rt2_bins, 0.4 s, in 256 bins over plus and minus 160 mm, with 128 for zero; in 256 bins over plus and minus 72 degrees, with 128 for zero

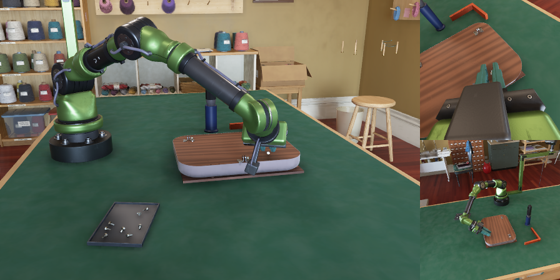R 482 -224 66, 34 76 -55, 91 -41 0, 14. Camera 200 -1078 375, 15 94 -32, 99 -16 -1

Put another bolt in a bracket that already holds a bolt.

0 127 125 123 146 120 128 217
